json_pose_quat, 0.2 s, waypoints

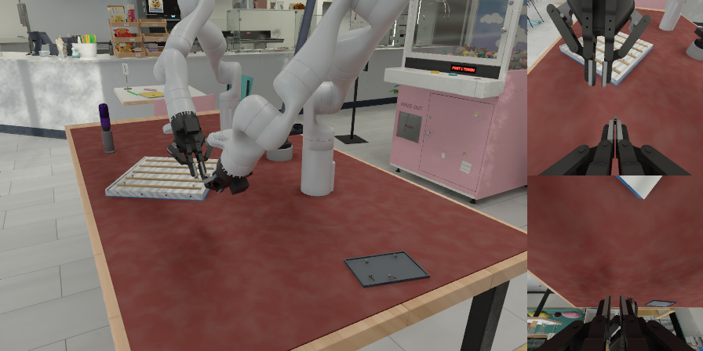R 432 319 133, 0 64 -77, -100 0 0, 12. L 402 408 111, -2 -74 -68, -100 -5 7, 2. Camera 730 1251 489, -44 -82 -36, -88 47 0
{"right": {"position": [0.432, 0.319, 0.133], "rotation": [0.240, -0.666, 0.664, 0.239], "gripper": 0.012}, "left": {"position": [0.402, 0.408, 0.111], "rotation": [0.301, 0.672, -0.622, 0.266], "gripper": 0.002}}

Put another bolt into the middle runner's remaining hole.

{"left": {"position": [0.424, 0.375, 0.112], "rotation": [0.299, 0.644, -0.637, 0.300], "gripper": 0.000}}
